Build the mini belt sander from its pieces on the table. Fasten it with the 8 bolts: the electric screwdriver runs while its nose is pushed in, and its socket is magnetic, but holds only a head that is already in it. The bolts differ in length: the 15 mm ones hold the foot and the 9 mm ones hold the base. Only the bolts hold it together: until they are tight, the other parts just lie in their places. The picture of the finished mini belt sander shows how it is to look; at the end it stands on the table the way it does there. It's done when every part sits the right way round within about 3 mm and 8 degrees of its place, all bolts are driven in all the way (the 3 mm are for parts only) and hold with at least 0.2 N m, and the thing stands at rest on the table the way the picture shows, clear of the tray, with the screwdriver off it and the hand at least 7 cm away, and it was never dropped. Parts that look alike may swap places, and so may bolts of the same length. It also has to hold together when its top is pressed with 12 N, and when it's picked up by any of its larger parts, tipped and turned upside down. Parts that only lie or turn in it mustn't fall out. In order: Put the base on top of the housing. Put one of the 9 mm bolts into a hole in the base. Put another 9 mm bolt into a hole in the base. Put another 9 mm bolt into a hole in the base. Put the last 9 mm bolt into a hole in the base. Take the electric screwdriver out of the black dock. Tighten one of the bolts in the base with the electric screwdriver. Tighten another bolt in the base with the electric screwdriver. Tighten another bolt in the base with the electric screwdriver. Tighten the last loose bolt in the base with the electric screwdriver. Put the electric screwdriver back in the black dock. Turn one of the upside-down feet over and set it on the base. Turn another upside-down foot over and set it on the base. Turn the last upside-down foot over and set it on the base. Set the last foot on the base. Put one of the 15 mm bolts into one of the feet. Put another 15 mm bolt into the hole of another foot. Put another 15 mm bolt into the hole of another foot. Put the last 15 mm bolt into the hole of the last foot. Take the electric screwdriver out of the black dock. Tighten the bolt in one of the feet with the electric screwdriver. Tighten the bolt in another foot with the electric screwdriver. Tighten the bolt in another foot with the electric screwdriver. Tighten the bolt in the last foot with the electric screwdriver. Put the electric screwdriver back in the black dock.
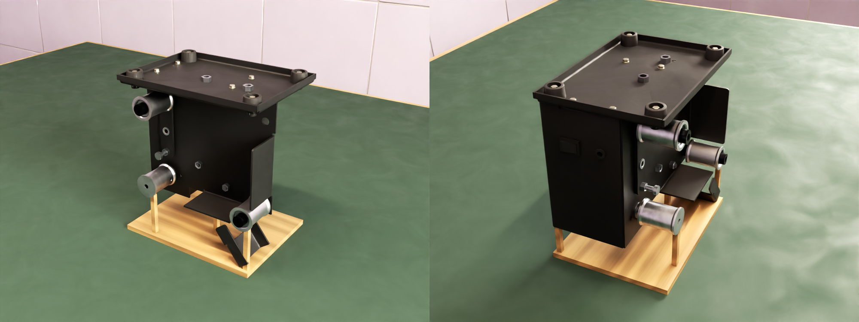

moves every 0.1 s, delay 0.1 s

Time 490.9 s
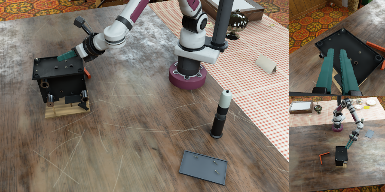C542 R435638448422554533546513588012

R546503471489502489500
R546502472490502489500
R545502472490502489500
R544503473490502489500
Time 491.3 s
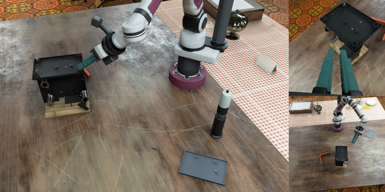C542 R454638436431568525551519584012

R543504474490502489500
R544504474491502488500
R545503473492501488500
R546502473492501488500
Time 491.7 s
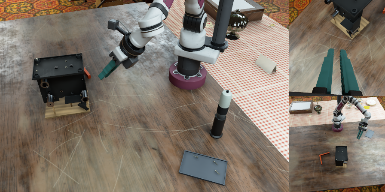C542 R473639424443581517556523580012

R547502475492501488500
R548503476492502488500
R548505476493501488500
R548507476494501488500
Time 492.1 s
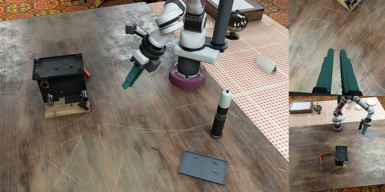C542 R493640413457590508561522576012

R547510476494501488500
R545512475494500488500
R543516474495500488500
R543521474496500488500
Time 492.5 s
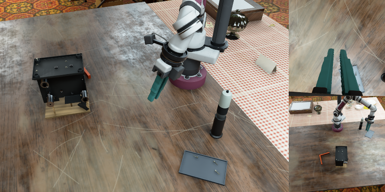C542 R512644403472596500565519574012

R542525477497500489500
R541528480497500490500
R538532482496500491500
R536534482497501491500
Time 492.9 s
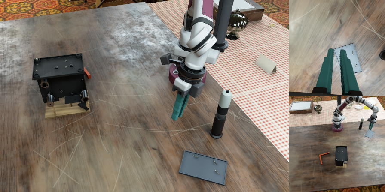C542 R530654393486599496567512573012

R536536483497501491500
R535537485497502492500
R533539487498503492500
R532542489498503493500
